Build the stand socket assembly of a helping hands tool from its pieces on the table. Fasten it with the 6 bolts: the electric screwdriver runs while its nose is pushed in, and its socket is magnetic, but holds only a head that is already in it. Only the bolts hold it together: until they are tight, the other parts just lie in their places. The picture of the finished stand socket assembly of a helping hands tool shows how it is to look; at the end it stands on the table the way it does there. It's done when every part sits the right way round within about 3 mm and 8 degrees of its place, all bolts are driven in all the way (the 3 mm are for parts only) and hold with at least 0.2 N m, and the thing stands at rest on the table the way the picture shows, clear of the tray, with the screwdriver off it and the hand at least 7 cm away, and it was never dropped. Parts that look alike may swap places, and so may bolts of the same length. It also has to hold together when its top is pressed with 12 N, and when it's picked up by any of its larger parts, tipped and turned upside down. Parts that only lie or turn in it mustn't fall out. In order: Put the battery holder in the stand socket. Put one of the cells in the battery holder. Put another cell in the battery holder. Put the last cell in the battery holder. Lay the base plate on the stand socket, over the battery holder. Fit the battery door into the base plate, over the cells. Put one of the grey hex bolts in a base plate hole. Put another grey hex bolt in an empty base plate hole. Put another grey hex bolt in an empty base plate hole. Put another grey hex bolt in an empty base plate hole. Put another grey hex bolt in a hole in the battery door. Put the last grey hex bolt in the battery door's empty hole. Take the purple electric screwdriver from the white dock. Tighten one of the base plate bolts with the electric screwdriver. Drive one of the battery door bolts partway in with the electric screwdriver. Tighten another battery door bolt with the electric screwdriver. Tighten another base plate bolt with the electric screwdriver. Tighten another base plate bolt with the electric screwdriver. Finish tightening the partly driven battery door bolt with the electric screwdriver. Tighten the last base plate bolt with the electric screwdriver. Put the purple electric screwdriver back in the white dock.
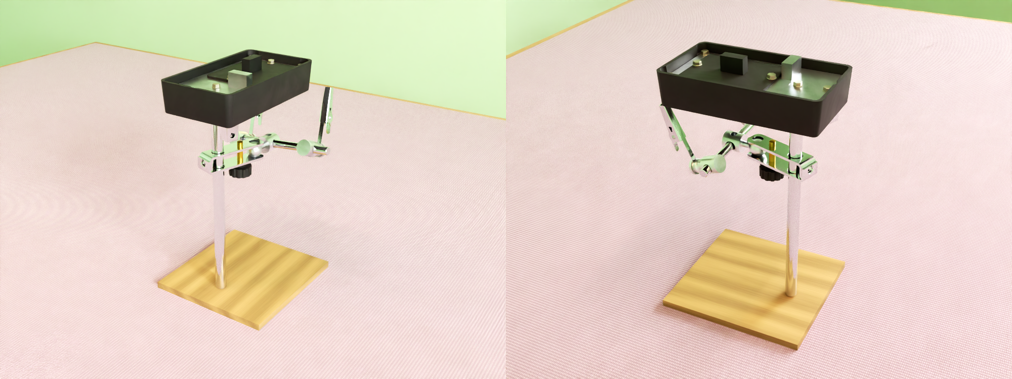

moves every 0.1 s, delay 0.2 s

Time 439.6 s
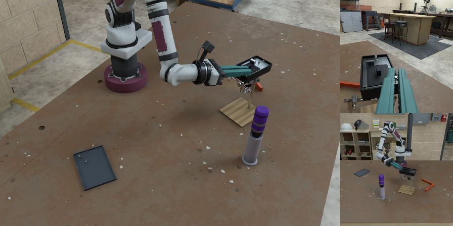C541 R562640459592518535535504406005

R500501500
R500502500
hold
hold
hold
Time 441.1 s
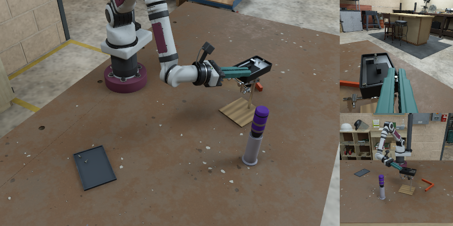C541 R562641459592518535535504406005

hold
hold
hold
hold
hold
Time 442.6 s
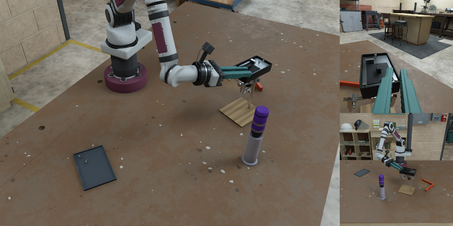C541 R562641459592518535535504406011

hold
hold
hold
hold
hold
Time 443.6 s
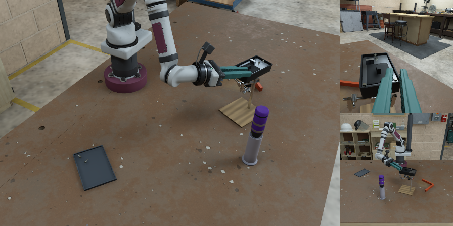C541 R562641459592518535535504406011

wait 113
R497495498501501501500
R492487496502502503506
R480491490503504507500
R466502483505507512500
R456511478508510516500
R452516477509511518500
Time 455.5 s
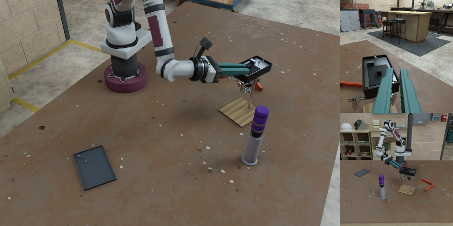C541 R556638455592524531530510405017

R450518478510513519500
R450519478510514519500
R450521478510516520500
R450523479511517520500
R449523479511518520500
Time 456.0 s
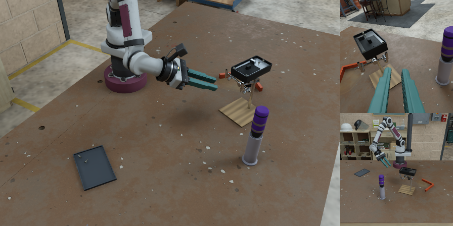C541 R531646444586548517501532405017

R449523480511519520500
R449524480511521520500
R448525479511522520500
R448525479511522520500
R448524480511523520500
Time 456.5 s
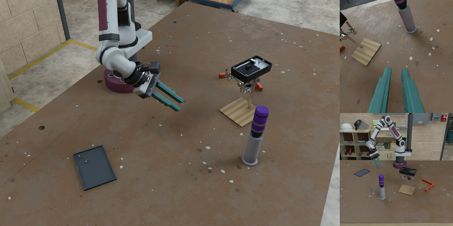C541 R502659431567575501453544423017

R448523480510524519500
R447523480509525519500
R447523480509525519500
R447522480508524518500
R447521481507524517500
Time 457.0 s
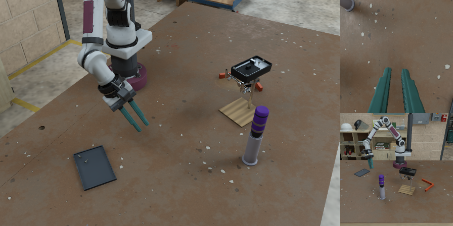C541 R478671422542591495417535456017

R448521482507523517500
R451520483506521516500
R454519485504519514500
R460517488503517512500
R467516491503514510500
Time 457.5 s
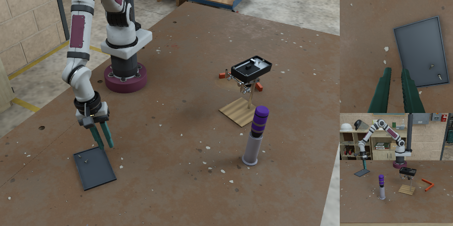C541 R451681412514599497401514497017

R477516493502509507500
R488516496500504504500
R495512498500502503500
R498506500
hold
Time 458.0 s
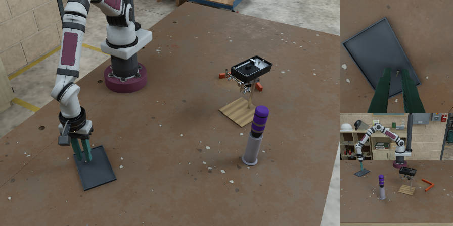C541 R438690409502600500401502515017

hold
hold
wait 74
R500500500500500500495
hold
hold
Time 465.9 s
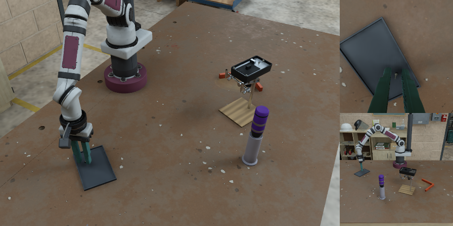C541 R438691408500600500401501515017

hold
R500501500
R500504500
R500506499
R500507499
R500506500
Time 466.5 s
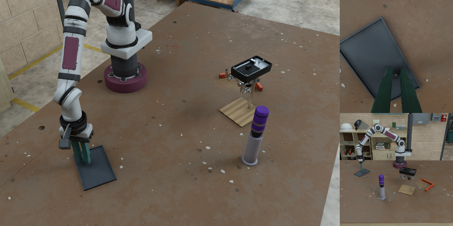C541 R438692408500600500401501515012

R499504500
R499503500
hold
hold
R500500500500501500496
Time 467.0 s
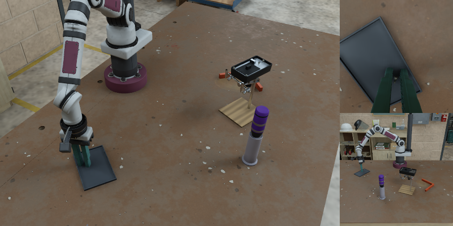C541 R438694408501600500401501515012

hold
R500501500500500500496
R500501500500500500497
hold
hold
hold
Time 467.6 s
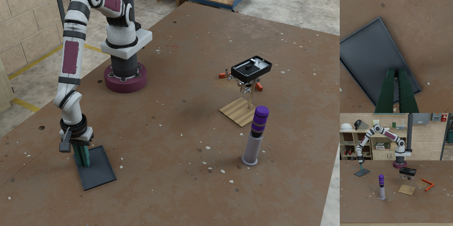C541 R438694408501600500401501516005

hold
hold
R500501500500499500504
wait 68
R502496501500500499500
R505487502500498498500
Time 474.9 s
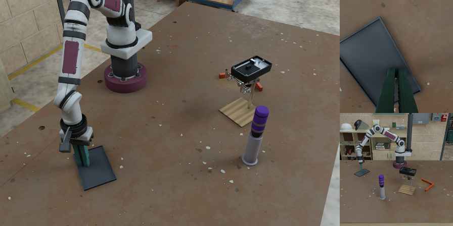C541 R438694408501600500401501515005

R513479505500494497500
R526477509500487493500
R538477513500482490500
R544477516500478487500
R547477518500475486500
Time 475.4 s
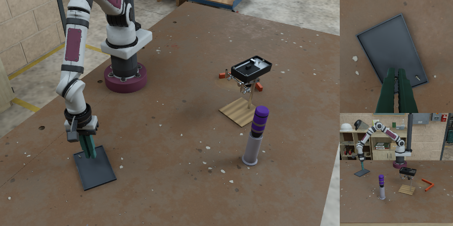C541 R448684412509600499400509499005

R548477519500474484500
R548477520499474483500
R548477520498473483500
R548476521497472482500
R547476522497472481500
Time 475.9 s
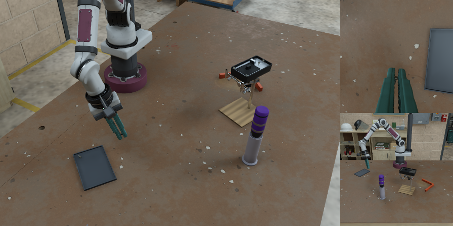C541 R473672422533594506417532455005

R547476522496473480500
R547476522496473480500
R547475522495473479500
R547474522495473478500
R547475522494474477500
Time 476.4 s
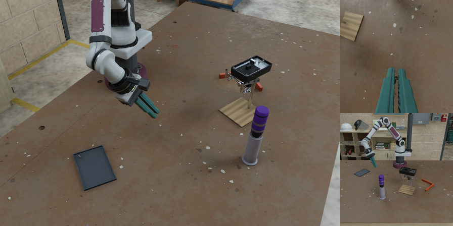C541 R497659434555581521462547420005

R547476521494475476500
R547477521494476476500
R547478521493478476500
R547478522493479476500
R546478522494480476500
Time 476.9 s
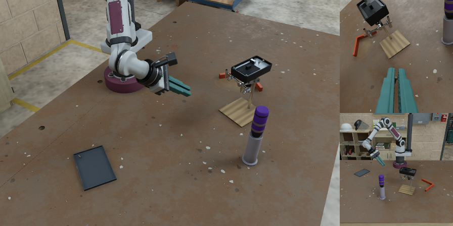C541 R521647446570559541519539410005

R546479522494482476500
R546481522495484476500
R544483522495486477500
R541486521496488478500
R537489519497490481500
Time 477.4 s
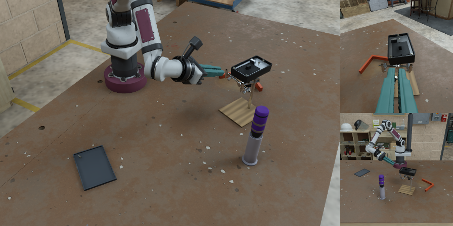C541 R545636457573535559558513420005

R532493517497492484500
R524499514498495487500
R514508508499497492500
R506510503
R502507501
